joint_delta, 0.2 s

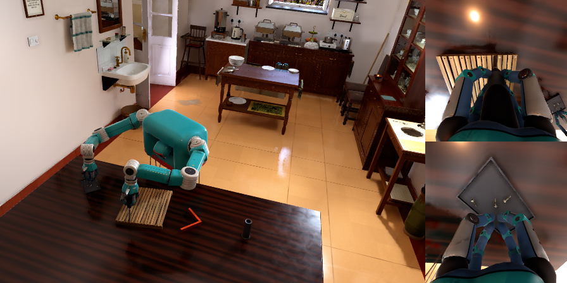R joints 61 39 -44 88 67 -104 151, 517 -204 808, 0 1 -100, -17 -98 -1, 12, tips 0 -12 123, 12 0 123, 0 13 123, -12 0 123. L joints 80 56 -59 91 -93 95 44, 536 250 918, 9 -2 -100, 99 -11 10, 22, tips 0 19 122, 19 0 122, 0 -17 122, -16 0 122. Torso joints 347. Base. Camera 1261 1415 2069, -66 -57 -49, -69 72 8

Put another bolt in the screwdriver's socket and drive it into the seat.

R504492496486495505495501t500500500i500500500m500500500r500500500 L497500498502494496501485t499478488i467498477m497530478r529499480 B500500500
